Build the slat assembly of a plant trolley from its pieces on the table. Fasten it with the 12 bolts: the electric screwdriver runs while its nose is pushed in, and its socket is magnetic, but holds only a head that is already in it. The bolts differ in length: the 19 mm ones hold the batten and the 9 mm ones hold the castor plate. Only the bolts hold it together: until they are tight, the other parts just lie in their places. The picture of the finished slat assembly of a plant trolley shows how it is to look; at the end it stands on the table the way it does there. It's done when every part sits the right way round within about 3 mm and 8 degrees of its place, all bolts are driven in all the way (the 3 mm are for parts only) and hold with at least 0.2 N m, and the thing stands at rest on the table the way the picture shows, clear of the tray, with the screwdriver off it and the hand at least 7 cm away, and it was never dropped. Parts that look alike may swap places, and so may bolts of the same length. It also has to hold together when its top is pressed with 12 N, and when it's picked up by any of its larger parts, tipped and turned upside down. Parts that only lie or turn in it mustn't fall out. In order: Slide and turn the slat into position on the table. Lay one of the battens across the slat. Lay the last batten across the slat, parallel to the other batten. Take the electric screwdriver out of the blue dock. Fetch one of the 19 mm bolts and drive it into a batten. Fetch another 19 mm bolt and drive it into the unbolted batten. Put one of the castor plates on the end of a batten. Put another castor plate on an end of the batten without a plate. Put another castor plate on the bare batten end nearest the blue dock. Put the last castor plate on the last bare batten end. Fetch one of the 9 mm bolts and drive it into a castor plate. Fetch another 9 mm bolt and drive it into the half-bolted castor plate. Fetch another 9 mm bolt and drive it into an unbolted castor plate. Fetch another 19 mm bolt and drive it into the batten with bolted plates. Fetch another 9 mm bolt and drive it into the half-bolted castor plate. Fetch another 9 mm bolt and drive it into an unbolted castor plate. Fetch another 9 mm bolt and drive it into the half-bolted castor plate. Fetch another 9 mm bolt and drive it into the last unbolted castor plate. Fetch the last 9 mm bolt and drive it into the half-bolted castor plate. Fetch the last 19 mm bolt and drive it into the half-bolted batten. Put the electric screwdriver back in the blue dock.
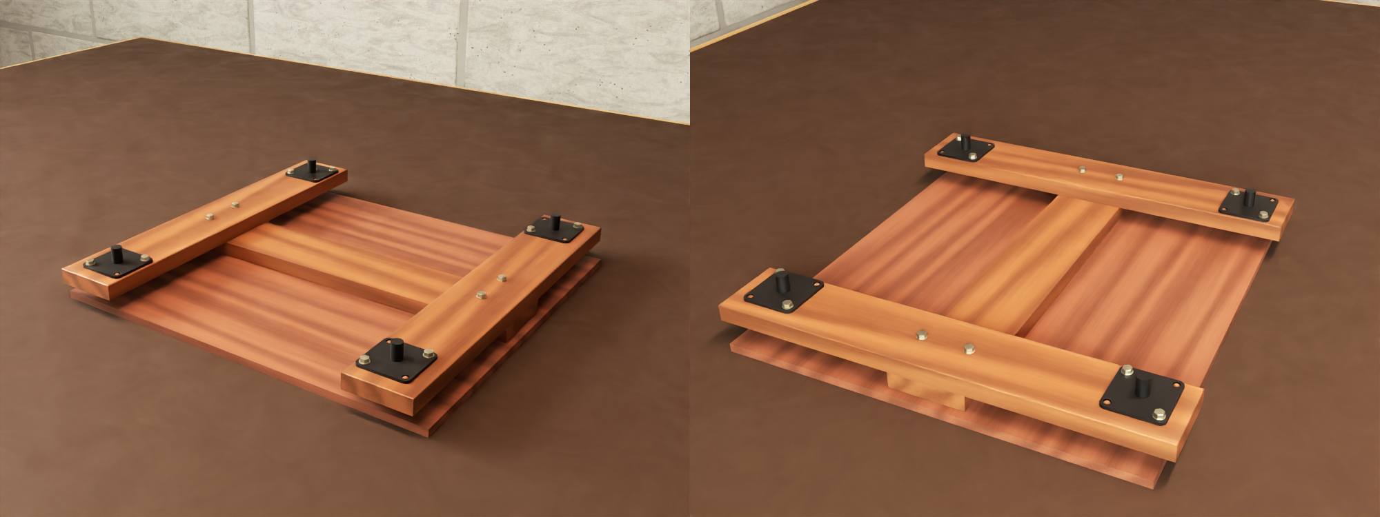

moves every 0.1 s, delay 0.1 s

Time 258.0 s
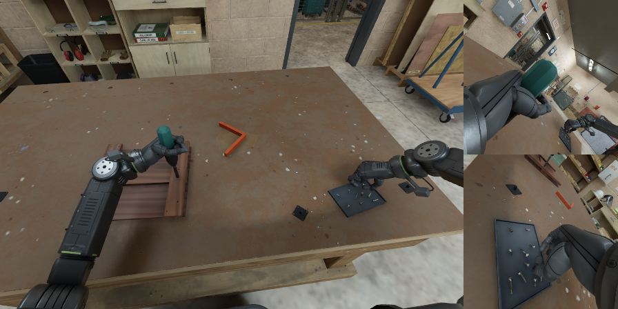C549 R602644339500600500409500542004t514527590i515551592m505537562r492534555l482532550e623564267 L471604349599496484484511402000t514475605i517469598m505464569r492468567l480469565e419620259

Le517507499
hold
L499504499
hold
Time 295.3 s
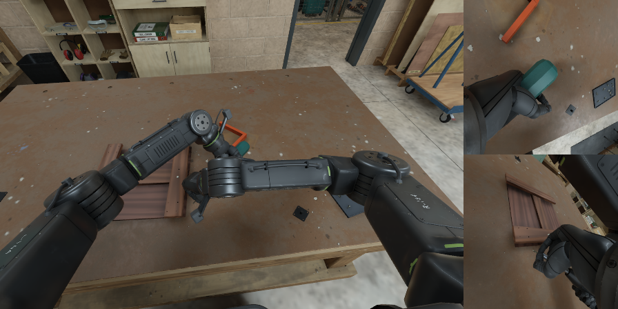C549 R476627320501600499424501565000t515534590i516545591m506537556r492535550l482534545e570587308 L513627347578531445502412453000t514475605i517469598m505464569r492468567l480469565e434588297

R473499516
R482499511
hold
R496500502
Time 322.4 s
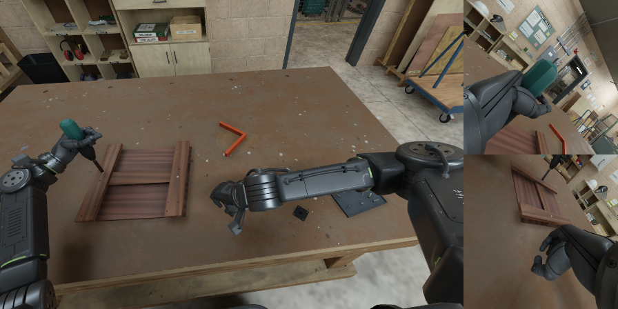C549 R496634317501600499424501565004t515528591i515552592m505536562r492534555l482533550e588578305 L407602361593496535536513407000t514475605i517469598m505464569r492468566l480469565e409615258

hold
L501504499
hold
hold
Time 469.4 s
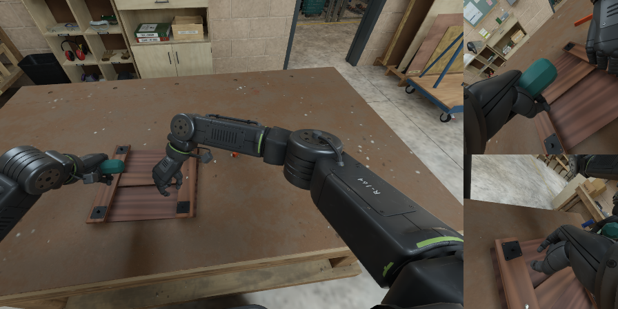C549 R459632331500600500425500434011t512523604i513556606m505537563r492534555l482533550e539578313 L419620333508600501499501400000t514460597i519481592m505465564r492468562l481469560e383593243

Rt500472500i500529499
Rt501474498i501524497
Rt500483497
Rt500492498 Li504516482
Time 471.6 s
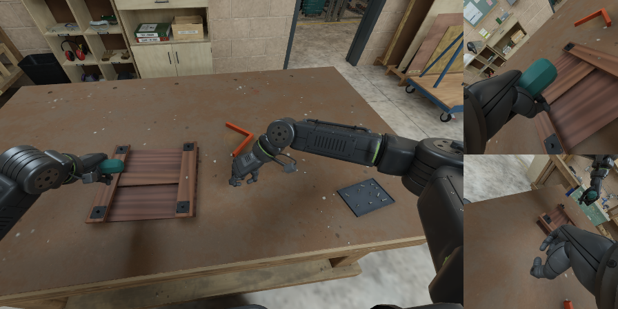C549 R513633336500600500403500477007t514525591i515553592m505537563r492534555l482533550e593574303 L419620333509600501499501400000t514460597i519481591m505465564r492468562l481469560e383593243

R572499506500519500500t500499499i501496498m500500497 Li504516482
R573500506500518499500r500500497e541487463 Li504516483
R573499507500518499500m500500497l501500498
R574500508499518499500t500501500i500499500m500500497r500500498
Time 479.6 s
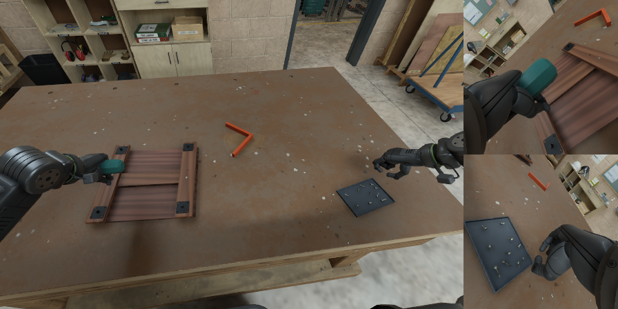C549 R618635344500600500428500570004t515528591i515551592m505536562r492533556l482532550e625561264 L419620333508600501499501400000t514460597i519481591m505465564r492468562l481469560e382593243

R462512463500504501500 Li503515484
R461517462500504501500 Li504516483
R463519465500503501500
R471520473500502501500
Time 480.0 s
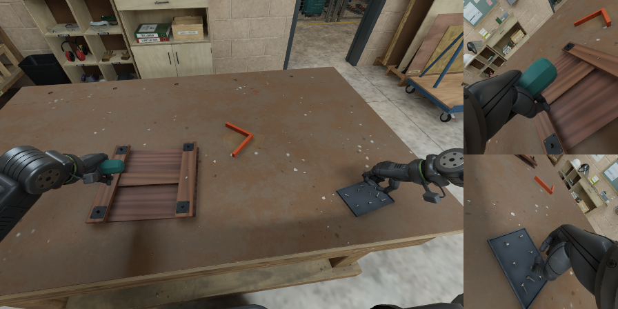C549 R607639334501600500431501572004t515528591i515551592m505536562r492533556l482532550e627557256 L419620333508600501499501400000t514460597i519481592m505465564r492468562l481469560e382593243

R482519482 Li504517481
R491515491
hold
R499504498 Li504516482
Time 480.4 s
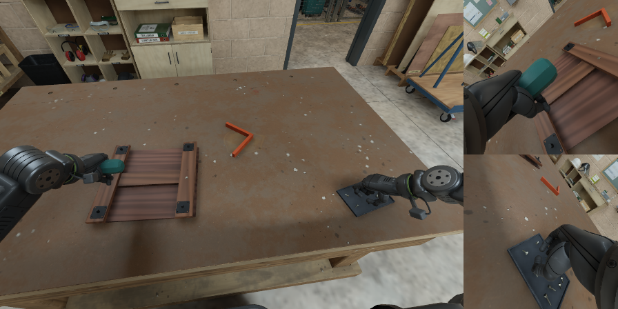C549 R601645328500600500432500573004t515528591i515551592m505536562r492533556l482532550e628556254 L419620333508600501499501400000t514460597i519481592m505465564r492468562l481469560e382593243

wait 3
Li503515483
hold
Li503515484
hold
hold
Li504516482
hold
hold
Li504516483
hold
hold
R499500498500499500500
R497502497501497500500
R494505495501493500500
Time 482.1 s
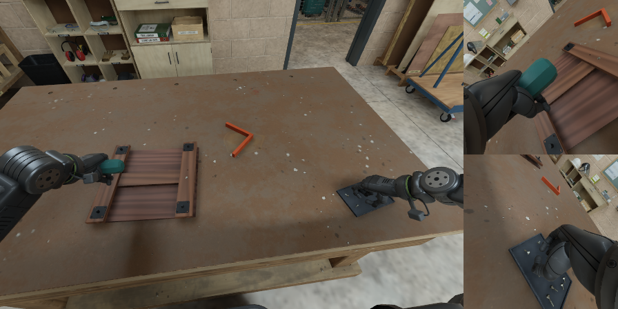C549 R601646328500600500432500573004t515528591i515551592m505536562r492533556l482532550e628557254 L419620333508600501499501400000t514460597i519481592m505465564r492468562l481469560e382593243

R492507493501490500500
R492509492500490500500
R493509492500491500500
R495510494
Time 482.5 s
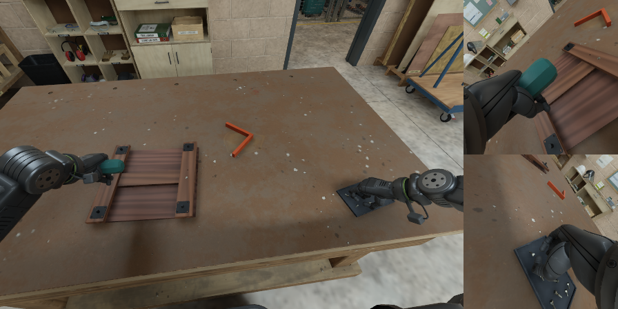C549 R599648327500600500426499567004t515528591i515551592m505536562r492533556l482532550e627558255 L419620333508600501499501400000t514460597i519481591m505465564r492468562l481469560e382593243

R497510496 Li503515484
R499508498
hold
R500502499 Li504516482
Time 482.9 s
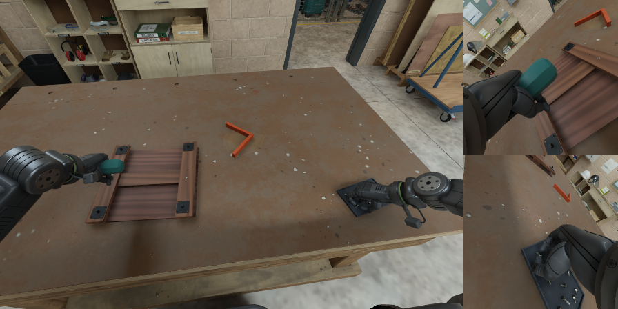C549 R597651326500600500423500563004t515528591i515551592m505536562r492533556l482532550e627559257 L419620333508600501499501400000t514460597i519481592m505465564r492468562l481469560e382593243

hold
hold
Li504516483
hold
Rt500499500
hold
Ri500500501
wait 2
Ri500501501
Rt500501500i500499500
Rt500503499i500497499m500500499r500500499l500501499 Li503515483
Rt501505498i501496498m500500497r500500497l500500498 Li503515484
Rt501506498i501495498l501500498
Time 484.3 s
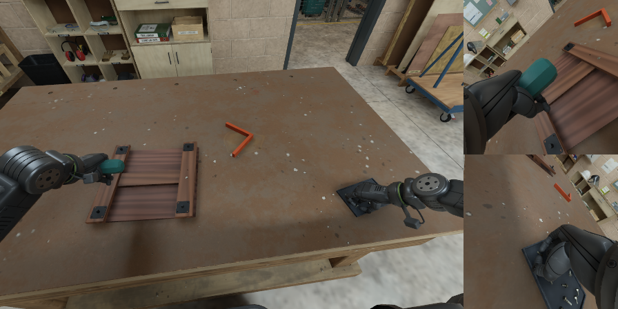C549 R598651326500600500423500563002t514529590i515549591m505536562r492533555l482533550e627559257 L419620333508600501499501400000t514460597i519482591m505465564r492468562l481469560e382593243

R500500499t501505498i501496498m500500497l501500498
Ri500497499m500500497r500500498l501500498 Li504516482
R500500499t500502499i500498499r500500498l500500498
R500501499t500502500i500498500m500500497r500500498l500500498
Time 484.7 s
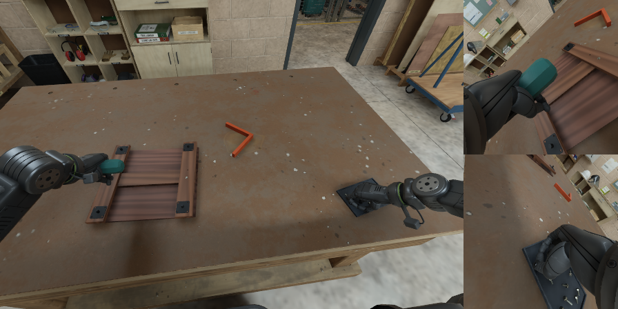C549 R597652326500600500423500563000t515533588i516546589m506536558r492533552l483533547e627560257 L419620333508600501499501400000t514460597i519481591m505465564r492468562l481469560e382593243

Ri501497500r500500498l500500498 Li504516483
R500501499i500497500m500500497r500500498
Ri500498500r500500498l500500498
Rt500501500i500499500m500501499r500501499l500501499
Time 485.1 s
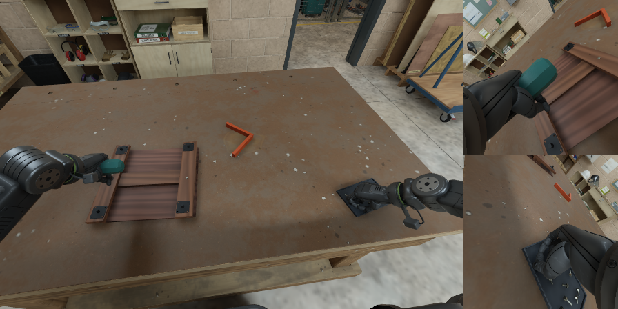C549 R598652326500600500423499564000t515533589i516545590m506536555r492533550l483533545e627560257 L419620333508600501499501400000t514460597i519481592m505465564r492468562l481469560e383593243

Rt500503499i500498499
R500501499i500497499m500501500r500501499
Rt500504499m500501499l500501499
R500500499r500501499
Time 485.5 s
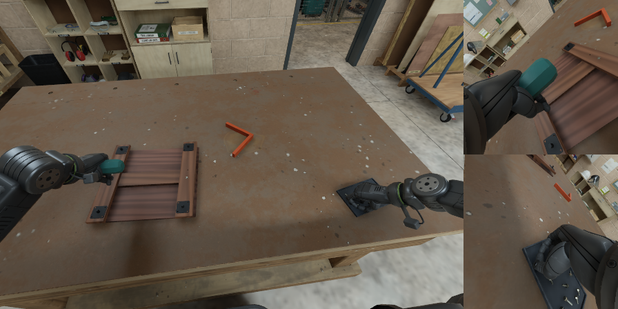C549 R598652326500600500423499564000t515533589i516545590m506537554r492534549l482534544e627560257 L419620334508600501499501400000t514460597i519481592m505465564r492468562l481469560e383593243

hold
Rr499501499l500501499 Li503515483
Ri501496498 Li503515484
hold
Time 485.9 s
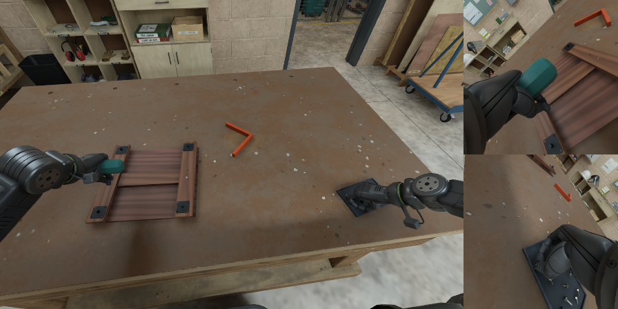C549 R597652326500600500423499564000t515534589i516545590m506538553r492535548l482535543e627560257 L419620334508600501499501400000t514460597i519482591m505465564r492468562l481469560e383593243

Rr500501499
Li504516482
hold
Ri500497498 Li504516483
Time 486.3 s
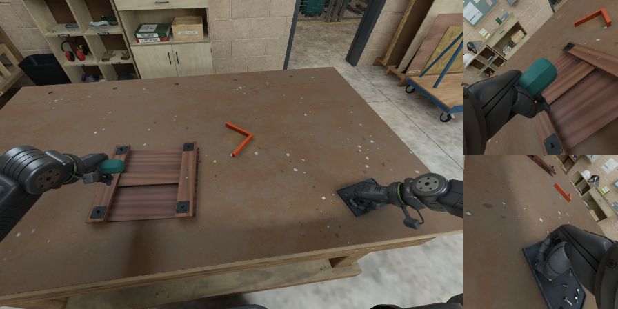C549 R598652326500600500423500564000t515534589i516545590m506538553r491536547l482535543e627560257 L419620333508600501499501400000t514460597i519481591m505465564r492468562l481469560e383593243

R500499499t500502499i500497499
R500498499i500498499
R500495499r500500501l500500501
R500493499m500499501l500499501 Li504517481
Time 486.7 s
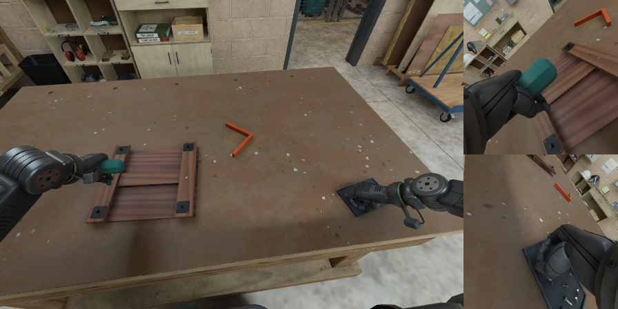C549 R597651326500600500423500563000t515534589i516545591m506538553r491536547l482535543e627560257 L419620333508600501499501400000t514460597i519481592m505465564r492468562l481469560e382593243

R500489499t500501499r500499502 Li504516482
R501487499m500499502l500499501
R501485499t500502499
R500485498 Li504515483
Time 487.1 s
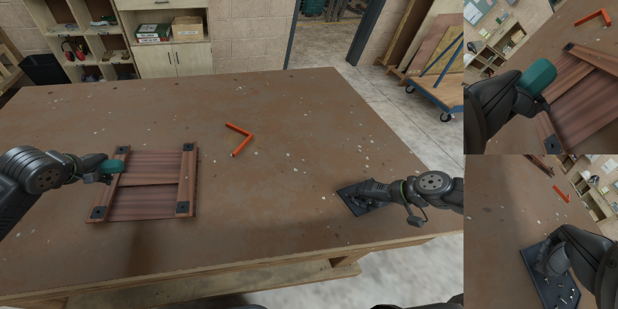C549 R598648326500600500423500563000t515533589i516545591m506537554r492535549l482534544e627558256 L419620333508600501499501400000t514460597i519481591m505465564r492468562l481469560e382593243

R500488498m500500501r500500501l501500501 Li503515484
hold
hold
hold
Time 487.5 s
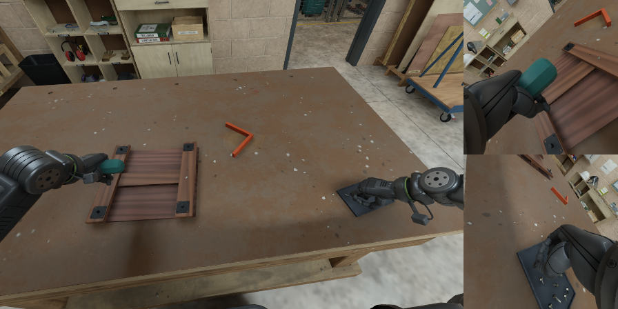C549 R598645325500600500423500564000t515533589i516545591m506537555r492535550l482534545e628556254 L419620333508600501499501400000t514460597i519481592m505465564r492468562l481469560e382593243

Li504516482
Rm500500501
Li504516483
Rt500502500
hold
R496497498 L506498499499499499500e501499505
R490493497 L515497500496498498500e501498513
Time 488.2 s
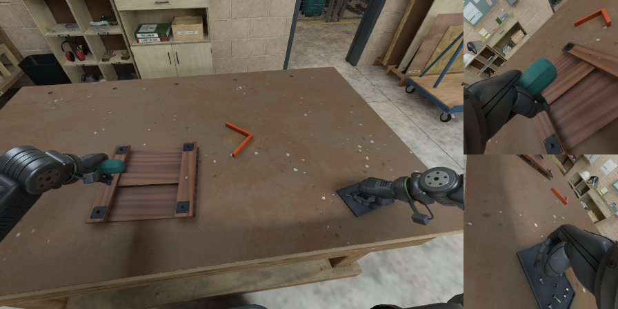C549 R598645325500600500423500563000t515534590i516545591m506537556r492535550l482534545e628556254 L419620333508600501499501400000t514460597i519481592m505465564r492468562l481469560e382593243

R478490493 L529495502492497495500e503496525
R465491489 L543493505488495492500e506493538
R455493486 L553492507485494489500e510490548
R449495485 L560493508483492487500e512484554
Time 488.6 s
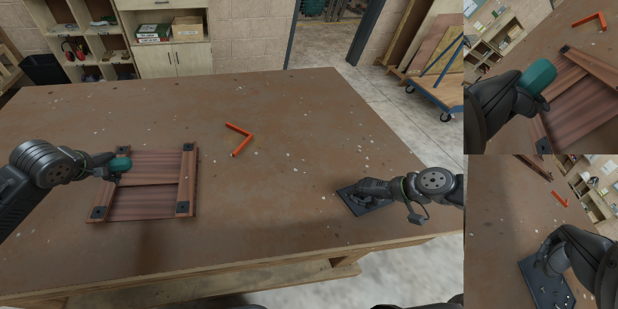C549 R592643324500600500423500564000t515534590i516545591m506537556r492535550l482534545e628555253 L426620334513599494502494400000t514460597i519481591m505465564r492468562l481469560e383592249

R446496485 L563494508481492487500e513479555
R445496485 L563495508481492486500i503515484e517477554
R444496486 L563497508480492486500e521478552
R443496487 L562498509481491486500e524479549
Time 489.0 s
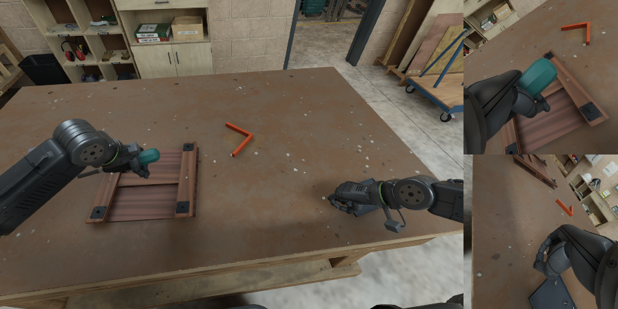C549 R576642319500600500423500563000t515534590i516545591m506537556r492535550l482534545e628556254 L446618336528593477508474404000t514460597i519481591m505465564r492468562l481469560e388587266

R443495488 L562500509481491486500i504516482e526480547
R443494489 L561501510481491486500e528479544
R444494490 L560503511481491486500i504516483e531479541
R444495490 L559505512481491486500e534480539
